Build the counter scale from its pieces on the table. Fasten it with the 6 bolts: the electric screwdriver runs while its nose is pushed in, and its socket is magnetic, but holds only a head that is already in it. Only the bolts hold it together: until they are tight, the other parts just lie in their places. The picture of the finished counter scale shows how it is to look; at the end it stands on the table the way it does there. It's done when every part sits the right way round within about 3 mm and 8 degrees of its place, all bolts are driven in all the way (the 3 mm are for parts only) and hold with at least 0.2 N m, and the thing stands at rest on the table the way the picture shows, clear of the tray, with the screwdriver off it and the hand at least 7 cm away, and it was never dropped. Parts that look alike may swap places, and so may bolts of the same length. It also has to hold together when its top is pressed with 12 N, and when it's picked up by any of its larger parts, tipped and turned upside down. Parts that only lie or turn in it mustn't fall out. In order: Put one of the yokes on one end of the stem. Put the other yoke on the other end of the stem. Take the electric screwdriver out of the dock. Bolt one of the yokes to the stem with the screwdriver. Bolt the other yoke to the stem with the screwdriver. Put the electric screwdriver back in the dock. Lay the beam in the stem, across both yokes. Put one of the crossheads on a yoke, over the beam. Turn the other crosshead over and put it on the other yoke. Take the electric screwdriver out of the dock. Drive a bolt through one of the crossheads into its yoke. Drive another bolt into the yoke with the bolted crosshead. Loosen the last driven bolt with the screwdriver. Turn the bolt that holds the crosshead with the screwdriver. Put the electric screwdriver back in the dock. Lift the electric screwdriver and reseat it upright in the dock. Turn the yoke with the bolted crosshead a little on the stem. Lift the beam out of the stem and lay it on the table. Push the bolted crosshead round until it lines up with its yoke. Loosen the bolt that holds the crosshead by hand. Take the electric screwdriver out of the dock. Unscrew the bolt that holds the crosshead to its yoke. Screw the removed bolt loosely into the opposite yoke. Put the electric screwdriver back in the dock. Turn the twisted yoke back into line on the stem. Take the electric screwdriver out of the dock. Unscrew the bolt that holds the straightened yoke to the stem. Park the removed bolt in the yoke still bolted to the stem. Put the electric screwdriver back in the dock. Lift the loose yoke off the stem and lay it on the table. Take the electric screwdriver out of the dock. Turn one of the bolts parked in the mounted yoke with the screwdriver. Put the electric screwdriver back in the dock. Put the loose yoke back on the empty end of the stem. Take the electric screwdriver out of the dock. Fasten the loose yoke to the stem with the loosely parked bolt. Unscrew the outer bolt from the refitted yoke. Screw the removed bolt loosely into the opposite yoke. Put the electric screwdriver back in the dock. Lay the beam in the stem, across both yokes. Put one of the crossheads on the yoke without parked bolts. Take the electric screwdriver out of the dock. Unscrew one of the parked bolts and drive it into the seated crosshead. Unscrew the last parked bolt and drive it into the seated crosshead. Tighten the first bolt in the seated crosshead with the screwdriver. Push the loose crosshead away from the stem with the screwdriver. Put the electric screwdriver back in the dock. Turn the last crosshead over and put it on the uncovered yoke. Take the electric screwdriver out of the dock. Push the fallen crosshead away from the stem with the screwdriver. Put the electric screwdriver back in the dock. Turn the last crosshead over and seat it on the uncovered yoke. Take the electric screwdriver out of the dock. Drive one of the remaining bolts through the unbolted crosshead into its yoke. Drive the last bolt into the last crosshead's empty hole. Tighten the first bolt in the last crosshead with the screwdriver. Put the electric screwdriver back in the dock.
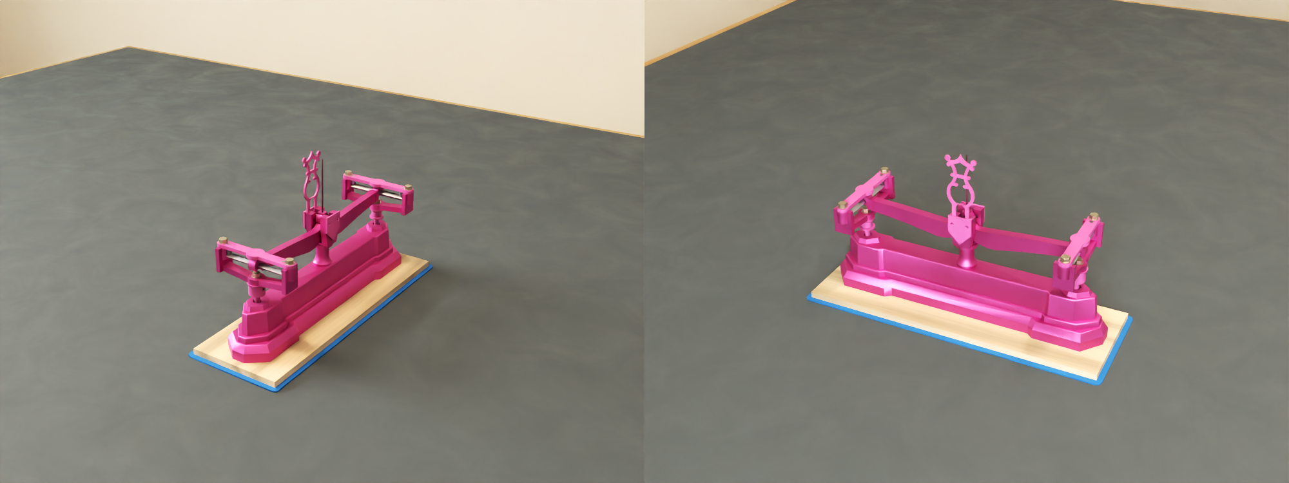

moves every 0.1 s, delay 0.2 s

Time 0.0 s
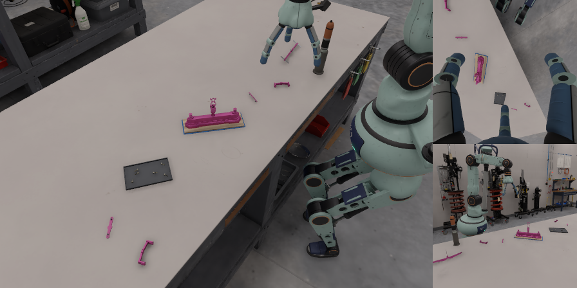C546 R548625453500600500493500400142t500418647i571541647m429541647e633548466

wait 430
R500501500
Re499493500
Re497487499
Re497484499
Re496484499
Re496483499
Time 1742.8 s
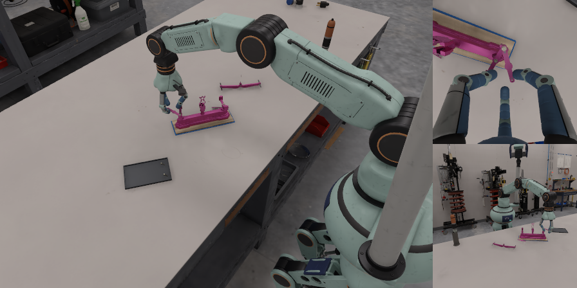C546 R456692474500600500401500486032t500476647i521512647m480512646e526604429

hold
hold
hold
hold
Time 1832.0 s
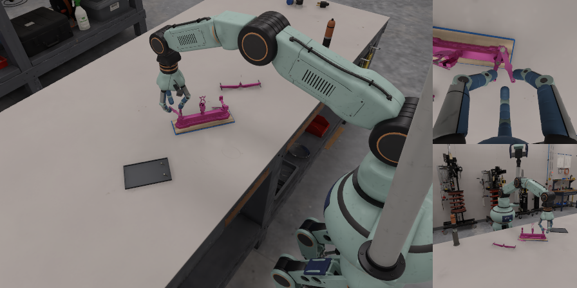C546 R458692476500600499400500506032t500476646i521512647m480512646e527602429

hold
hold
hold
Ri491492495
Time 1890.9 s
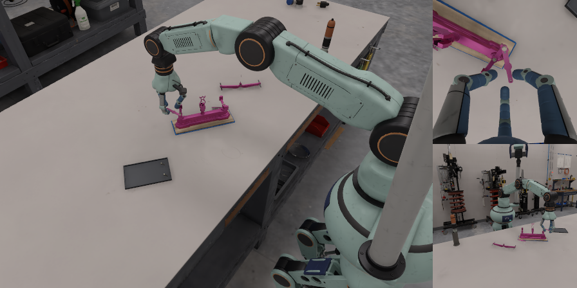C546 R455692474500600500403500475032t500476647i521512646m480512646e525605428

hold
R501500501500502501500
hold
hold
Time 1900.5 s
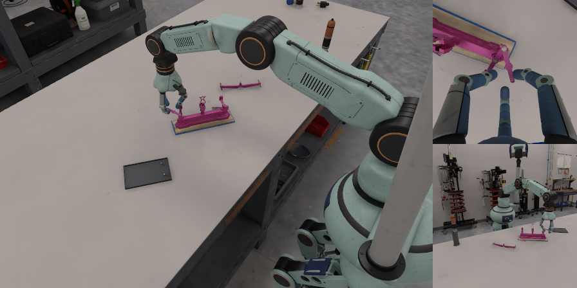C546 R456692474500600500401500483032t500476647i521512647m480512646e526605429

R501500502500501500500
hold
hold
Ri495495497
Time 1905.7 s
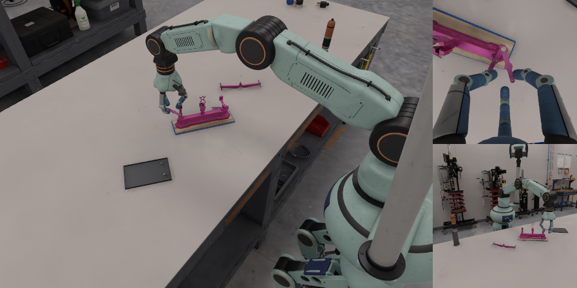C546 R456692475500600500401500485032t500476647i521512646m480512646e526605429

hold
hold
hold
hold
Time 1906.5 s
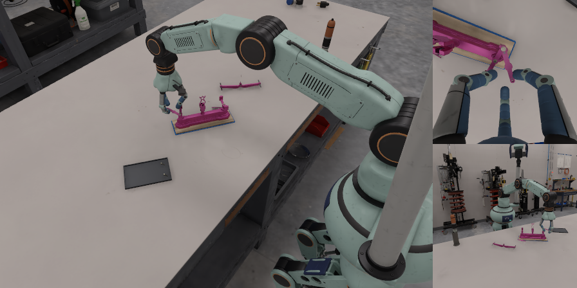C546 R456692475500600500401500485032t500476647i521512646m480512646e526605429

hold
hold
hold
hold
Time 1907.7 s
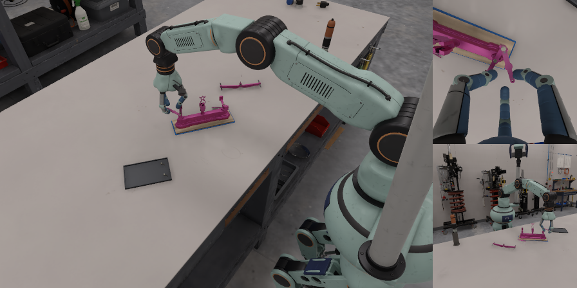C546 R456692475500600500401500485032t500476647i521512647m480512646e526605429

hold
hold
Ri495495497
hold
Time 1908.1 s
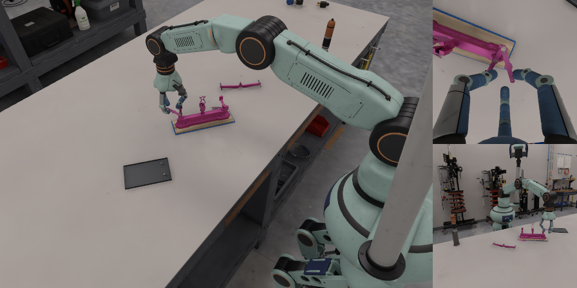C546 R456692475500600500401500485031t500476647i521512646m480512646e526605429

hold
hold
hold
Ri495495498
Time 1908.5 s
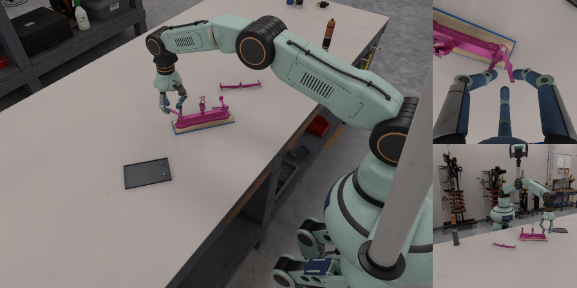C546 R456692475500600500401500485032t500476647i521512646m480512646e526605429

hold
hold
hold
hold
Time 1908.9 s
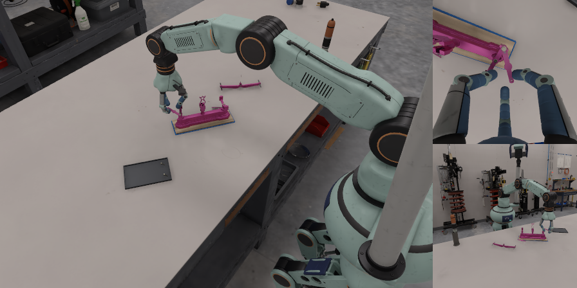C546 R456692475500600500401500485031t500476647i520511646m480512646e526605429

Ri496497499
hold
hold
hold
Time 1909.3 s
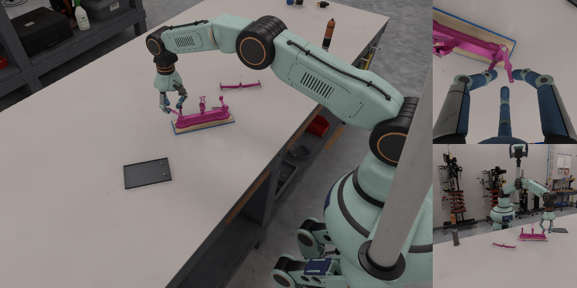C546 R456692475500600500401500485031t500476647i520511646m480512646e526605429

hold
hold
Ri497498499
hold
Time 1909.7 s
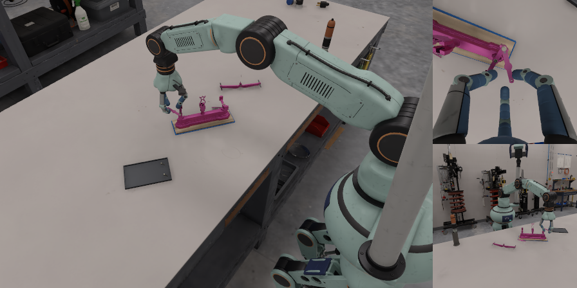C546 R456692475500600500401500485031t500476647i520511646m480512646e526605429

hold
hold
hold
hold
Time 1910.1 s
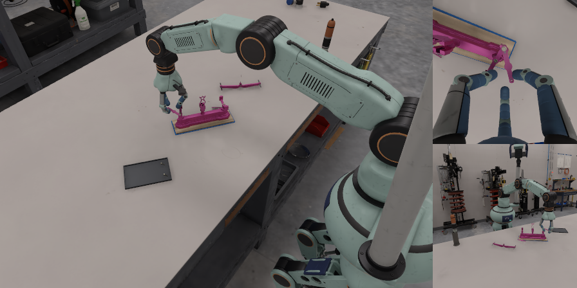C546 R456692475500600500401500485031t500476647i520512647m480512646e526605429

hold
Ri498498499
hold
hold
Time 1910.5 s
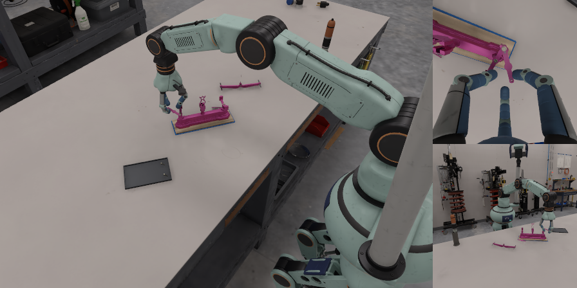C546 R456692475500600500401500485031t500476647i520512647m480512646e526605429

hold
hold
Ri498498499
hold
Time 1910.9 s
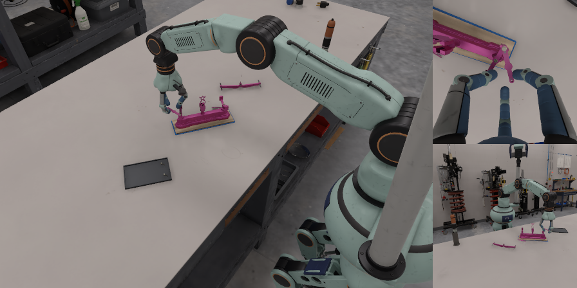C546 R456692475500600500401500485031t500476647i520512647m480512646e526605429

hold
hold
hold
hold
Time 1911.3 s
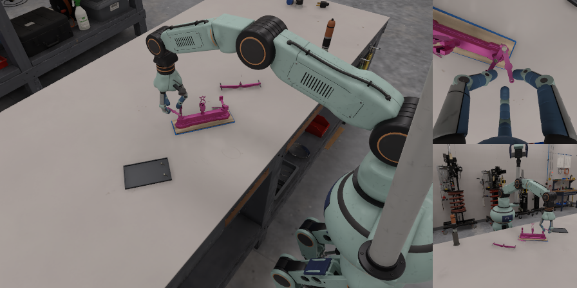C546 R456692475500600500401500485031t500476647i521512647m480512646e526605429

Ri498499499
hold
hold
hold
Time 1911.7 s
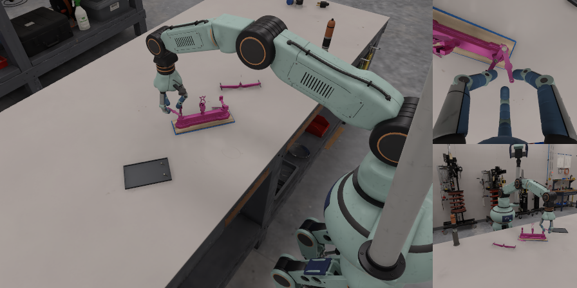C546 R456692475500600500401500485031t500476647i521512646m480512646e526605429

hold
hold
hold
hold
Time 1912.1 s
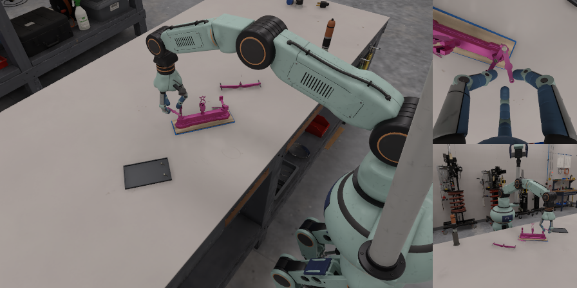C546 R456692475500600500401500485031t500476647i521512646m480512646e526605429

hold
hold
hold
hold
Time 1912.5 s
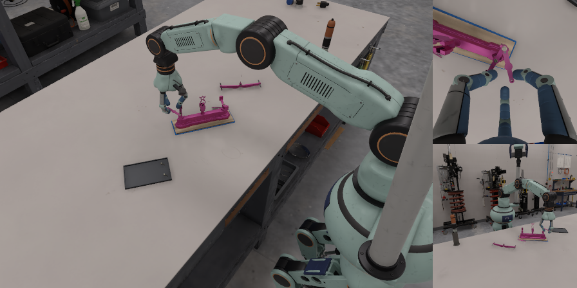C546 R456692475500600500401500485031t500476647i521512646m480512646e526605429

hold
Ri499498500
hold
hold
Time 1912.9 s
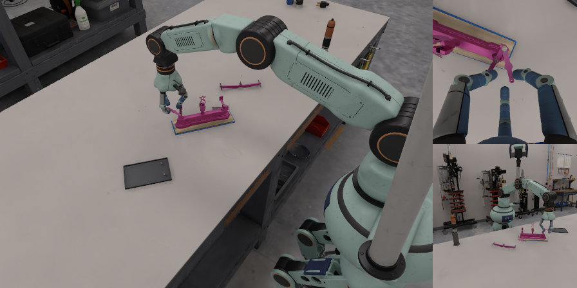C546 R456692475500600500401500485031t500476647i521512646m480512646e526605429

hold
hold
hold
Ri498499499
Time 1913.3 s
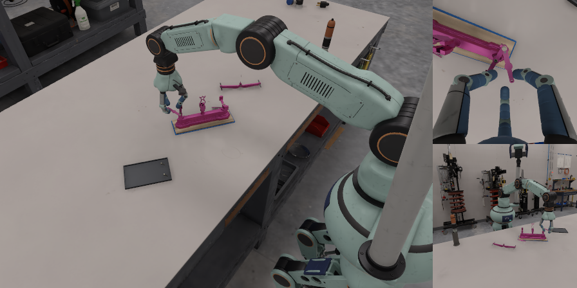C546 R456692475500600500401500485032t500476647i521512647m480512646e526605429

hold
hold
hold
hold
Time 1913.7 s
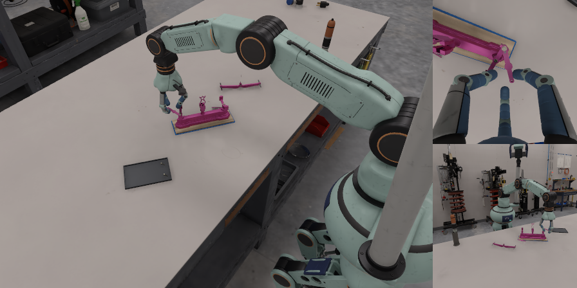C546 R456692475500600500401500485032t500476647i521512647m480512646e526605429

hold
hold
hold
hold
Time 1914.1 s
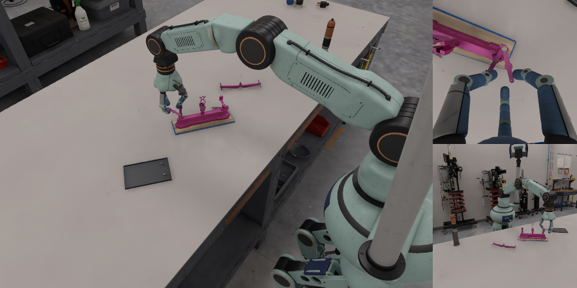C546 R456692475500600500401500485032t500476647i521512647m480512646e526605429

hold
hold
hold
hold
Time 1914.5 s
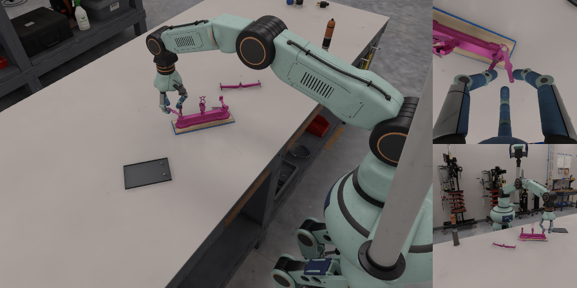C546 R456692475500600500401500485032t500476647i521512647m480512646e526605429

hold
hold
hold
hold
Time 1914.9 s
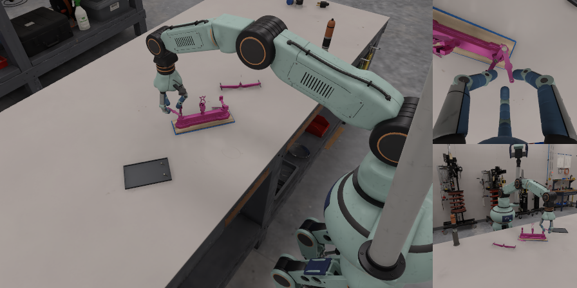C546 R456692475500600500401500485032t500476647i521512647m480512646e526605429

hold
hold
hold
hold
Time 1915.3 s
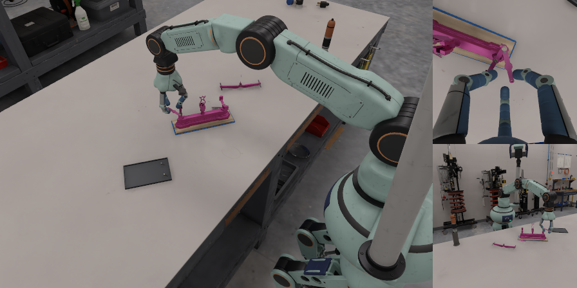C546 R456692475500600500401500485032t500476647i521512647m480512646e526605429

hold
hold
hold
hold
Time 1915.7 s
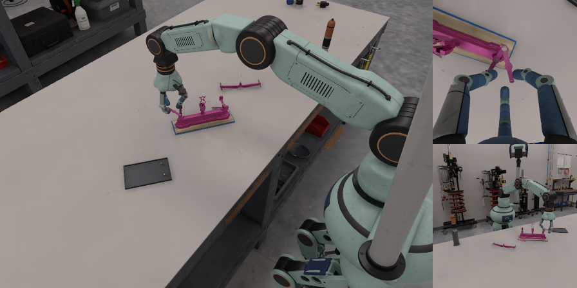C546 R456692475500600500401500485032t500476647i521512647m480512646e526605429

hold
Ri499499500
hold
hold
